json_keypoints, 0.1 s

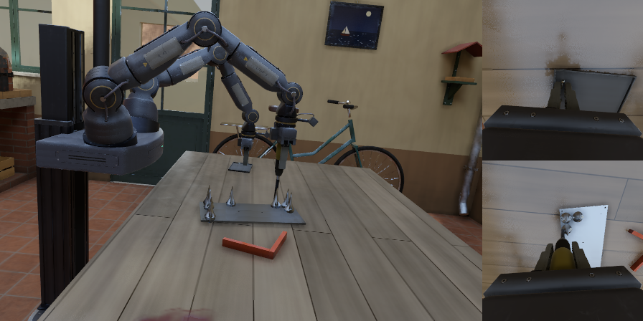R 606 -128 152, -1 1 -100, 17 -99 -1, 35. L 499 405 15, 0 0 -100, -10 -99 0, 7. Base. Camera 482 -1251 415, 0 97 -23, 100 2 9
{"right": {"points": [606.3, -128.9, 271.9, 600.9, -101.2, 152.1, 610.3, -154.9, 151.7]}, "left": {"points": [499.2, 404.7, 135.1, 497.4, 391.6, 15.0, 500.1, 418.8, 15.1]}, "base": [0.0, 0.0, 0.000]}

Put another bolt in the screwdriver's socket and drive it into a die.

{"right": {"points": [605.4, -128.2, 264.7, 603.2, -117.6, 144.8, 606.6, -137.6, 144.7]}, "left": {"points": [498.2, 404.9, 134.0, 496.7, 395.3, 14.0, 498.7, 415.5, 14.1]}}
